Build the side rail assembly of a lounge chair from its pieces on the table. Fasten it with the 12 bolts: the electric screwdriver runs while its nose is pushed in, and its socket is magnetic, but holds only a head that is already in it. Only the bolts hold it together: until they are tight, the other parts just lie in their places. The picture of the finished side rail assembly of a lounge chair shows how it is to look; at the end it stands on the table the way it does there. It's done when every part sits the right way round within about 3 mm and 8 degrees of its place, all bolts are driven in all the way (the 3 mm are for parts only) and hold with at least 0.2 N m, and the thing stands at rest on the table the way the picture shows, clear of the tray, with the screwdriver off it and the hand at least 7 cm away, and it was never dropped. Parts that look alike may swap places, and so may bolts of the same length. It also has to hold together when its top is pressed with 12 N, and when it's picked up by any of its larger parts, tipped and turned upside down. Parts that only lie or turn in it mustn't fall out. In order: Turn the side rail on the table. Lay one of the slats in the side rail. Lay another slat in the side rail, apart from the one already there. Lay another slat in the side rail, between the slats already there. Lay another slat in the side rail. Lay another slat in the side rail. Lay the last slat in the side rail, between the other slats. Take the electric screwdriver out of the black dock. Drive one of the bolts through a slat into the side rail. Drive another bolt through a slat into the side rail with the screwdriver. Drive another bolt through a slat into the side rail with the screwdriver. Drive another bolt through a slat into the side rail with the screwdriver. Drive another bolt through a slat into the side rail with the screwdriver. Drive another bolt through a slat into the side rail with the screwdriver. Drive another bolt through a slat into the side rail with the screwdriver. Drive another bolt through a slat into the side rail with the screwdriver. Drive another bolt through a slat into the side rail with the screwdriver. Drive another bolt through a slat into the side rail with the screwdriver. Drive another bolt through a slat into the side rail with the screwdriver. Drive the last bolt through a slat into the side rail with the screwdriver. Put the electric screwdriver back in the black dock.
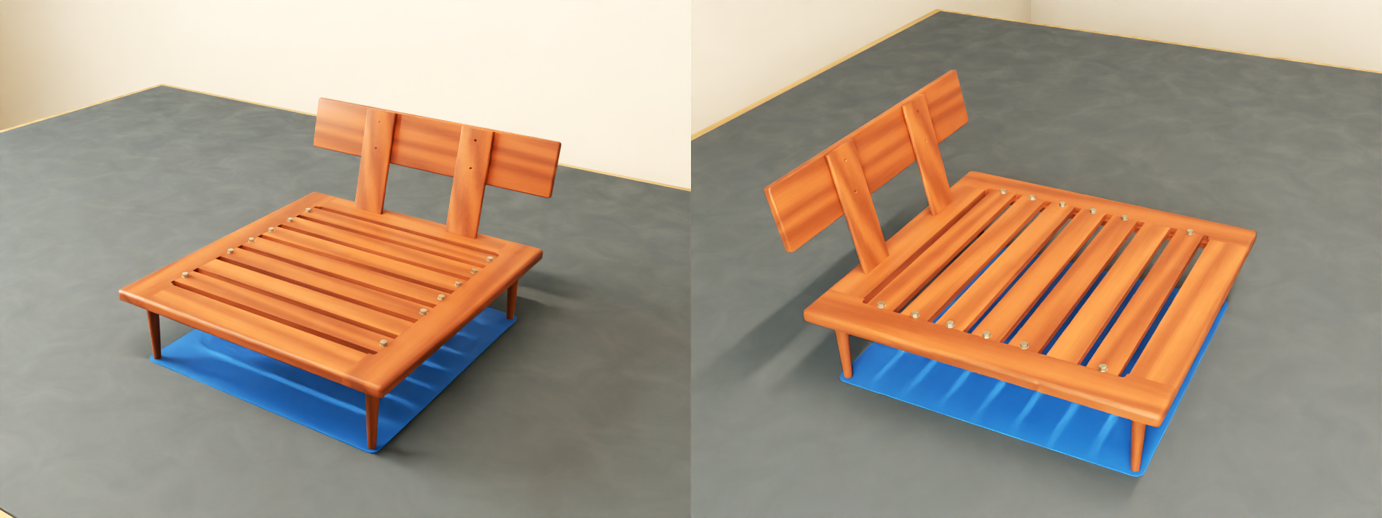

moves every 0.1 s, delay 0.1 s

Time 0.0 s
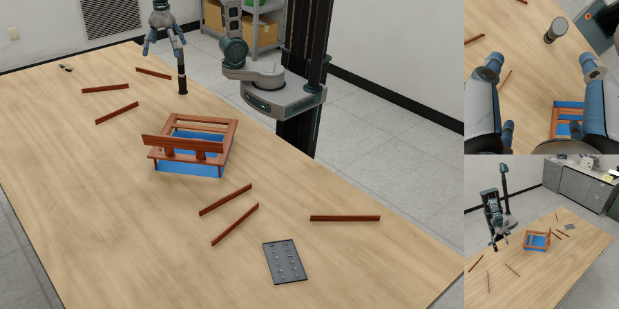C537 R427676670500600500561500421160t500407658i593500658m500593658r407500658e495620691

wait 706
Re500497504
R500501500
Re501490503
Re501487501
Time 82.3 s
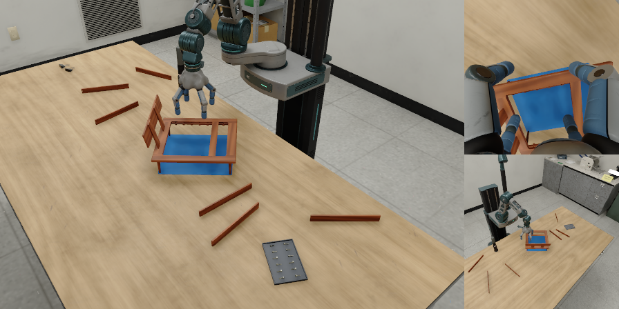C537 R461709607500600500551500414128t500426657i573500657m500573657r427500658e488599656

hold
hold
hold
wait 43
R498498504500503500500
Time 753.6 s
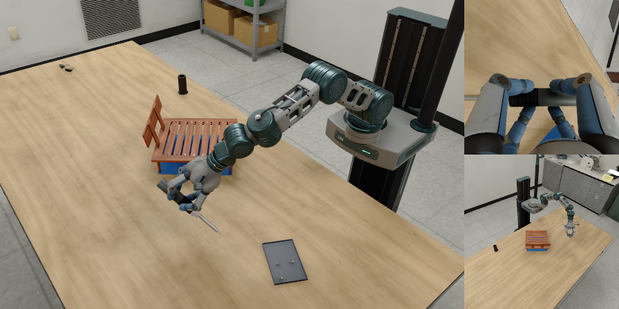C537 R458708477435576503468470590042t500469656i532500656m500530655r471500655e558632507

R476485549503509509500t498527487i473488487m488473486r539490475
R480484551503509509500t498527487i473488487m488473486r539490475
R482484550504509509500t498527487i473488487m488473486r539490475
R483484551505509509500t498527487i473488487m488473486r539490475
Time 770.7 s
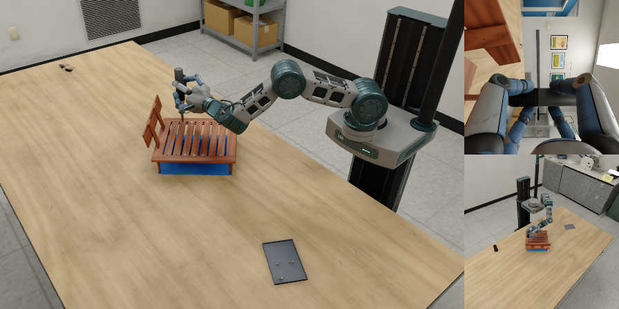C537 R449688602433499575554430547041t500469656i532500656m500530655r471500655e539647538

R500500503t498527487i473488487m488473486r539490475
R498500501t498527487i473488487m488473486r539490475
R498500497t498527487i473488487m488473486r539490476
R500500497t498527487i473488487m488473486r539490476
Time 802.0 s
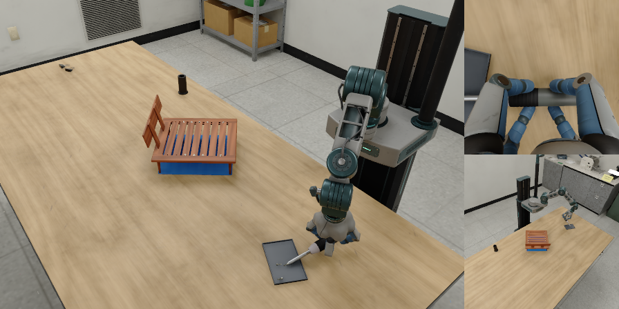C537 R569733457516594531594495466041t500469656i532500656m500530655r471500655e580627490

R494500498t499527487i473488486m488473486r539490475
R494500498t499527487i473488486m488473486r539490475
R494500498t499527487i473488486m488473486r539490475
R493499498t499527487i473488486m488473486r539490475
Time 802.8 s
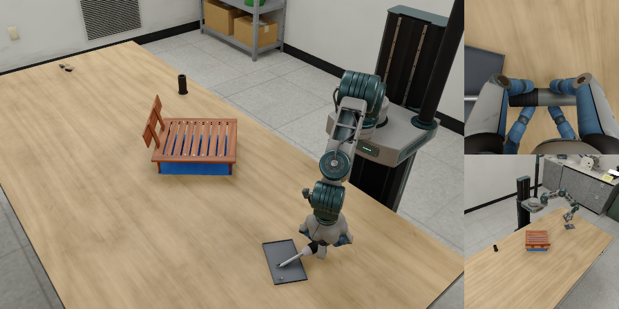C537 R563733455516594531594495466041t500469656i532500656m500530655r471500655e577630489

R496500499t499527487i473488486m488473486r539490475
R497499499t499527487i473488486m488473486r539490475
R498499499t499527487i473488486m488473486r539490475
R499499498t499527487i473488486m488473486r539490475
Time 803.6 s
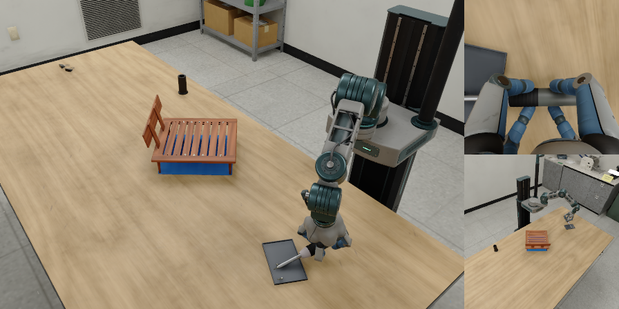C537 R563733452518594530592495461041t500469656i532500656m500530655r471500655e576632488

R503499496t499527487i473488486m488473486r539490475
Rt499527487i473488486m488473486r539490475
Rt499527487i473488486m488473486r539490475
Rt499527487i473488486m488473486r539490475
Rt499527487i473488486m488473486r539490475
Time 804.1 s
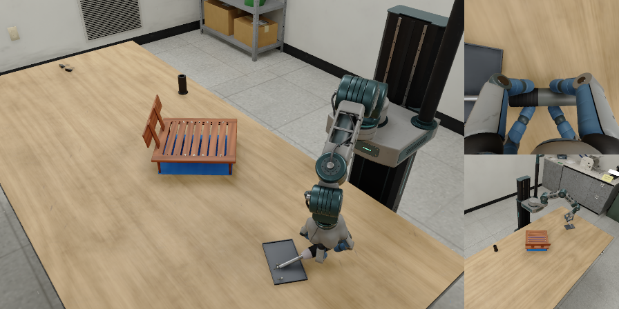C537 R564733451519594529590495458041t500469656i532500656m500530655r471500655e576633488

Rt499527487i473488486m488473486r539490475
Rt499527487i473488486m488473486r539490475
Rt499527487i473488486m488473486r539490475
Rt499527487i473488486m488473486r539490475
Rt499527487i473488486m488473486r539490475
Rt499527487i473488486m488473486r539490475
Rt499527487i473488486m488473486r539490475
Rt499527487i473488486m488473486r539490475
Rt499527487i473488486m488473486r539490475
Rt499527487i473488486m488473486r539490475
Rt499527487i473488486m488473486r539490475
Rt499527487i473488486m488473486r539490475
Rt499527487i473488486m488473486r539490475
Rt499527487i473488486m488473486r539490475
Rt499527487i473488486m488473486r539490475
Rt499527487i473488486m488473486r539490475
Rt499527487i473488486m488473486r539490475
Rt499527487i473488486m488473486r539490475
R499499503500499500500t499527487i473488486m488473486r539490475
R498499504500497500500t499527487i473488486m488473486r539490475
R498499503t499527487i473488486m488473486r539490475
Rt499527487i473488486m488473486r539490475
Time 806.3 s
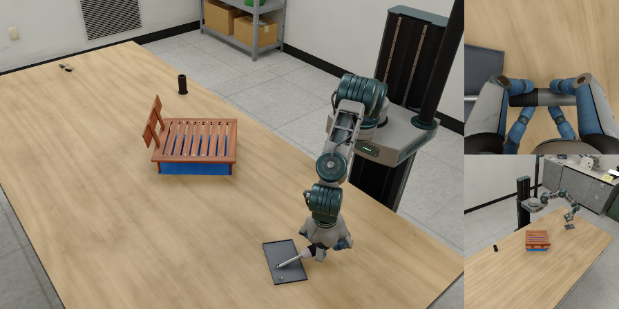C537 R563733452518594529591495460041t500469656i532500656m500530655r471500655e576632488

R499499500501500499500t499527487i473488486m488473486r539490475
R498499499t499527487i473488486m488473486r539490475
R497500499t499527487i473488486m488473486r539490475
R497500499t499527487i473488486m488473486r539490475
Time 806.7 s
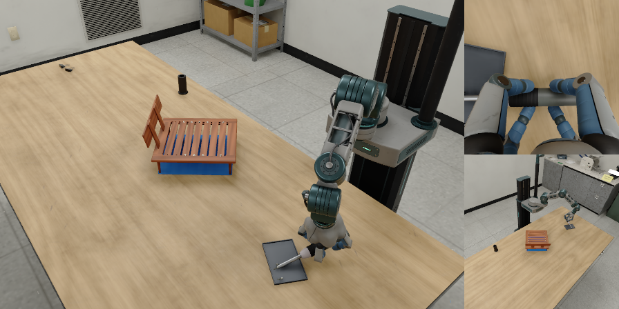C537 R563733452518594530591495460041t500469656i532500656m500530655r471500655e576633488

R497499499t499527487i473488486m488473486r539490475
R497499499t499527487i473488486m488473486r539490475
R497500499t499527487i473488486m488473486r539490475
Rt499527487i473488486m488473486r539490475
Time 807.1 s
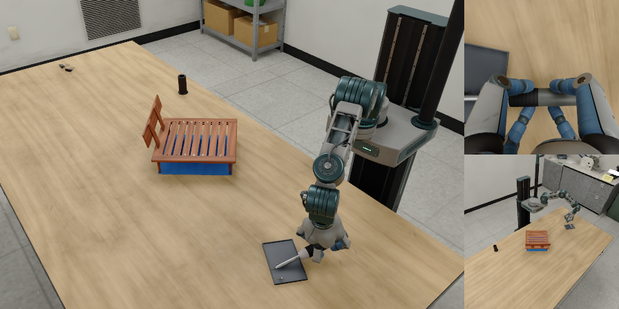C537 R561733451518594530591495460041t500469656i532500656m500530655r471500655e575634488

Rt499527487i473488486m488473486r539490475
R499499499499500499500t499527487i473488486m488473486r539490475
R498499500496501498500t499527487i473488486m488473486r539490475e499495503
R498499501495501498500t499527487i473488486m488473486r539490475
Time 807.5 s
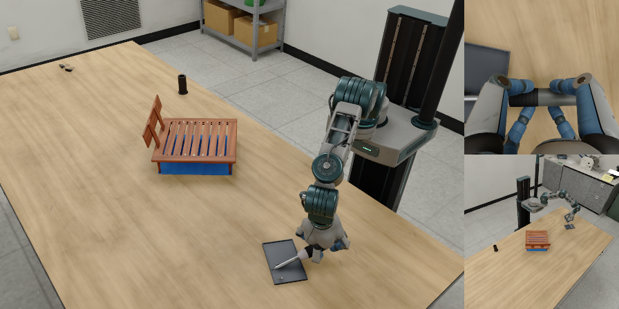C537 R561733451519594528591494459041t500469656i532500656m500530655r471500655e575633488

R500500501503499501500t499527487i473488486m488473486r539490475
R500500499510497503500t499527487i473488486m488473486r539490475
R501501498507498502500t499527487i473488486m488473486r539490475
R501500499500500499500t499527487i473488486m488473486r539490475
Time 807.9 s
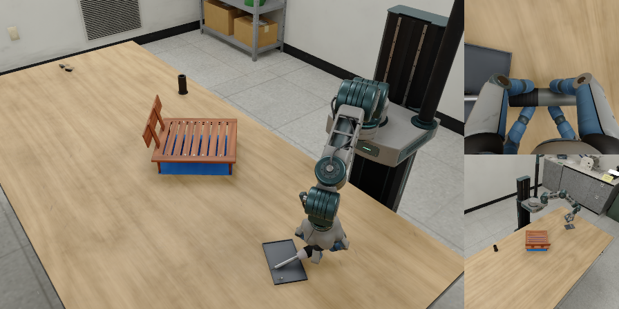C537 R561733451516593534592498461041t500469656i532500656m500530655r471500655e576635486

R500498501497501498500t499527487i473488486m488473486r538490475
R501497501t499527487i473488486m488473486r539490475
R501496500t499527487i473488486m488473486r539490475
R501494500t499527487i473488486m488473486r539490475
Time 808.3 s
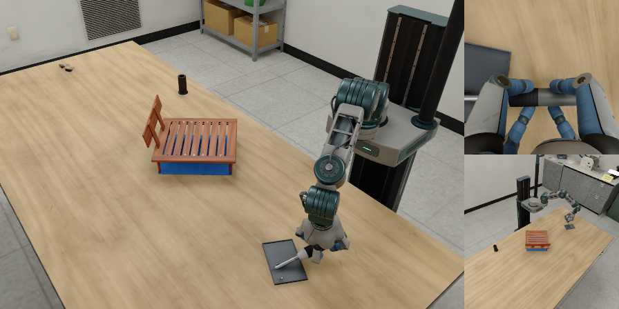C537 R561732451518593531592496460041t500469656i532500656m500530655r471500655e576634487

R500493500t499527487i473488486m488473486r539490475
R500494500t499527487i473488486m488473486r539490475
R500496500t499527487i473488486m488473486r539490475
R500497500t499527487i473488486m488473486r539490475
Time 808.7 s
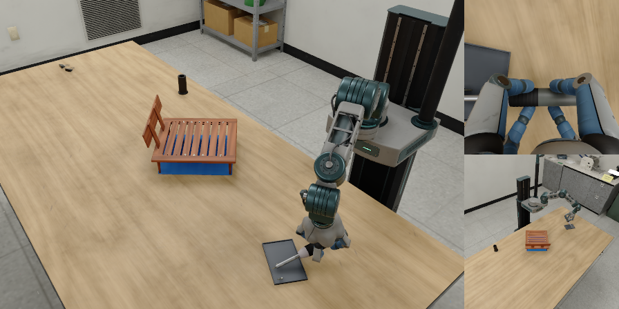C537 R561731451518593531592496460041t500469656i532500656m500530655r471500655e576634487

Rt499527487i473488486m488473486r539490475
Rt499527487i473488486m488473486r539490475
Rt499527487i473488486m488473486r539490475
Rt499527487i473488486m488473486r539490475
R500499500500500501500t499527487i473488486m488473486r539490475
Rt499527487i473488486m488473486r539490475
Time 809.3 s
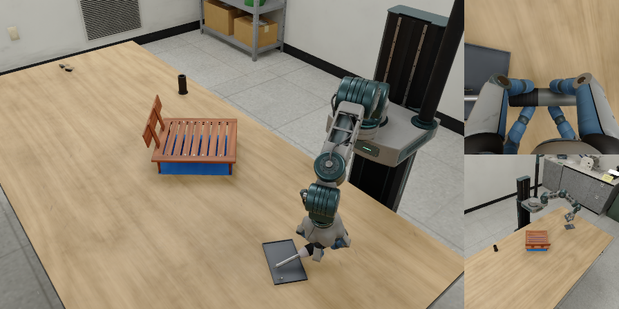C537 R561730451518593531592496460041t500469656i532500656m500530655r471500655e576633487

Rt499527487i473488486m488473486r539490475
Rt499527487i473488486m488473486r539490475
Rt499527487i473488486m488473486r539490475
Rt499527487i473488486m488473486r539490475
Rt499527487i473488486m488473486r539490475
Rt499527487i473488486m488473486r539490475
Rt499527487i473488486m488473486r539490475
Rt499527487i473488486m488473486r539490475
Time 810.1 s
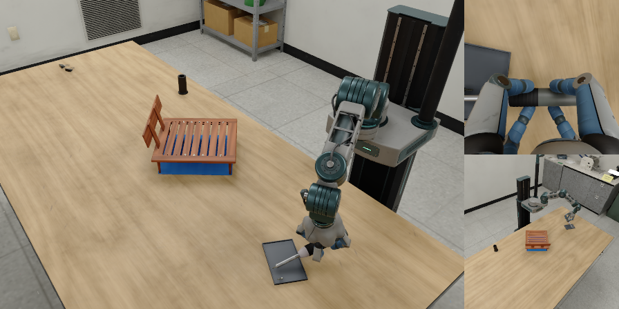C537 R561730451517593531592496460041t500469656i532500656m500530655r471500655e577633487

Rt499527487i473488486m488473486r539490475
Rt499527487i473488486m488473486r539490475
Rt499527487i473488486m488473486r539490475
Rt499527487i473488486m488473486r539490475
Rt499527487i473488486m488473486r539490475
Rt499527487i473488487m488473487r539490476
Rt499527487i473488487m488473487r539490476
Rt499527487i473488486m488473486r539490475
Rt499527487i473488486m488473486r539490475
Rt499527487i473488486m488473486r539490475
Rt499527487i473488486m488473486r539490475
Rt499527487i473488486m488473486r539490475
Rt499527487i473488486m488473486r539490475
Rt499527487i473488486m488473486r539490475
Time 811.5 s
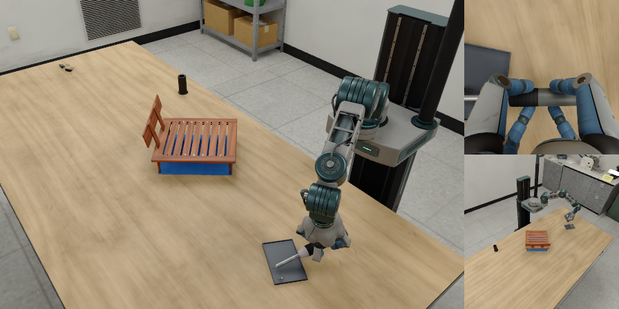C537 R561730451517593531592496460041t500469656i532500656m500530656r471500656e577633487

Rt499527487i473488486m488473486r539490475
R500497500t499527487i473488486m488473486r539490475
R499491500500501500500t499527487i473488486m488473486r539490475
R496486499499503501500t499527487i473488486m488473486r539490475
R488488498498510505500t499527487i473488486m488473486r539490475
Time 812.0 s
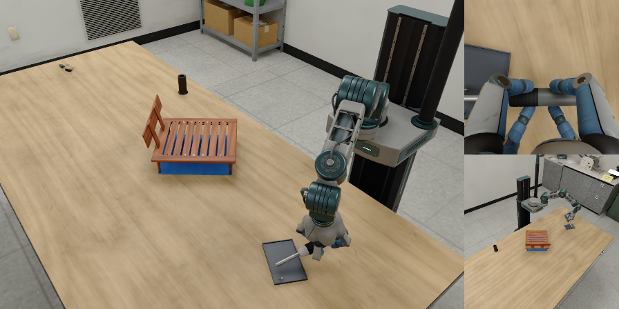C537 R561728451518594531591496459041t500469656i532500656m500530656r471500656e576632488

R481493497497517508500t499527487i473488486m488473486r539490475
R474498497496523510500t499527487i473488486m488473486r539490475
R469501497495526512500t499527487i473488486m488473486r539490475
R467502499494528513500t499527487i473488486m488473486r539490475
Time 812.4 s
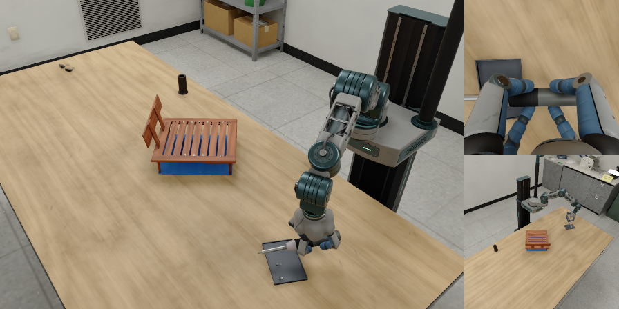C537 R550727449512597521574505433041t500469656i532500656m500530656r471500656e574630491

R467501501494528512500t499527487i473488486m488473486r539490475
R465499502494528512500t499527487i473488486m488473486r539490475
R464498504494528512500t499527487i473488486m488473486r539490475
R463498506494528512500t499527487i473488486m488473486r539490475
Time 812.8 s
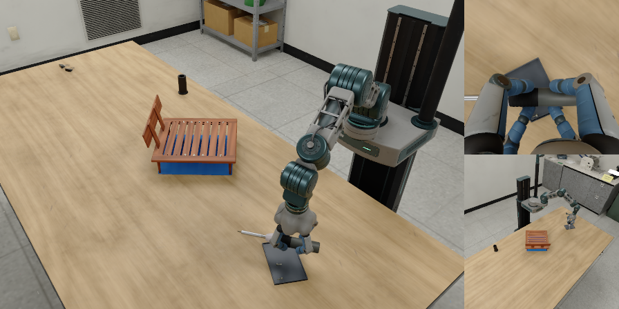C537 R537727449503599511544508411042t500469656i532500656m500530656r471500656e572628493

R462499508494528512500t499527487i473488486m488473486r539490475
R460498509493528512500t499527487i473488486m488473486r539490475
R459498511493527512500t499527487i473488486m488473486r539490475
R460496514492527513500t499527487i473488486m488473486r539490475
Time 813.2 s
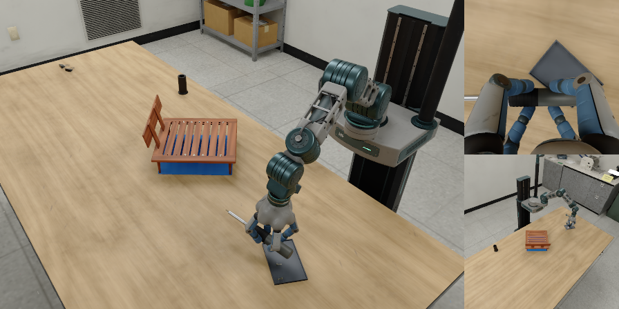C537 R518727453487599502498502400042t500469656i532500656m500530656r471500656e569626498

R461494516492527513500t499527487i473488487m488473486r539490475
R461492519492527513500t499527487i473488487m488473486r539490475
R460491520491527513500t499527487i473488486m488473486r539490475
R461490521490526513500t499527487i473488486m488473486r539490475e498499507
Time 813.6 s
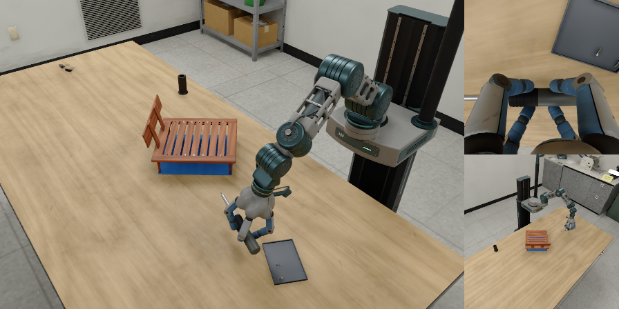C537 R503725460471596499465489407042t500469656i532500656m500530656r471500656e567625500

R462489523490526513500t499527487i473488486m488473486r539490475
R463487526490526513500t499527487i473488487m488473486r539490475
R462485528489525514500t499527487i473488487m488473486r539490475
R463482530489525514500t499527487i473488487m488473486r539490475
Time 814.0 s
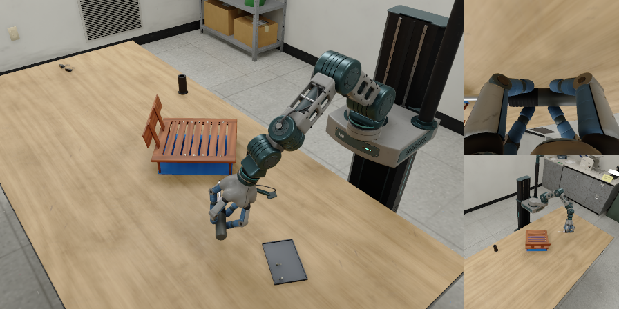C537 R484720471452587500435464433042t500469656i532500656m500530656r471500656e565624505

R465479531488524515500t499527487i473488486m488473486r539490475
R467478533487524516500t499527487i473488486m488473486r539490475
R468477536487523516500t499527487i473488487m488473486r539490475
R470475539487522516500t499527487i473488487m488473486r539490475
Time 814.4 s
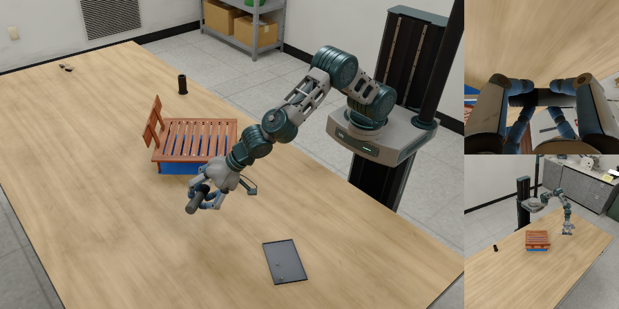C537 R469711485434575505428439467042t500469656i532500656m500530656r471500656e564622509

R472474540487521517500t499527487i473488487m488473486r539490475
R475473541486520517500t499527487i473488487m488473486r539490475
R477471541486519517500t499527487i473488487m488473486r539490475
R478470543485518518500t499527487i473488487m488473486r539490475
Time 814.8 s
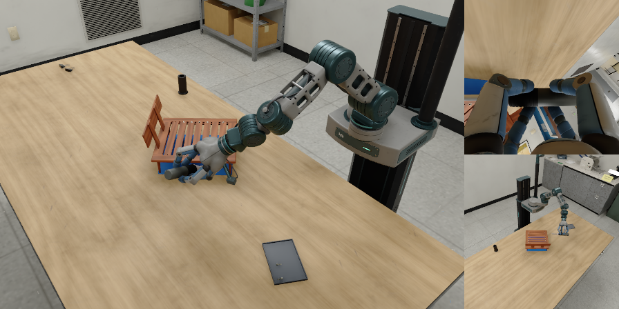C537 R458700503420559513441420502042t500469656i532500656m500530656r471500656e563620514

R480471544485516519500t499527487i473488487m488473486r539490475e501500511
R484470545485515520500t499527487i473488487m488473486r539490475
R488469543485514520500t499527487i473488487m488473486r539490475
R490471543484512521500t499527487i473488487m488473486r539490475
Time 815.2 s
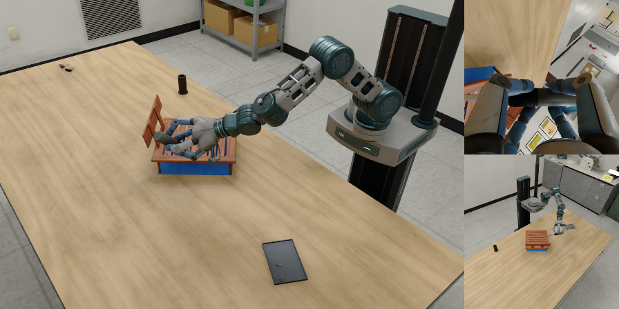C537 R450687521410539521469411532042t500469656i532500656m500530656r471500656e564620519

R490476543483511522500t499527487i473488487m488473486r539490475
R493483543482509523500t499527487i473488487m488473486r539490475
R496490541483506523500t499527487i473488487m488473486r539490475
R501499536485504521500t499527487i473488487m488473486r539490475
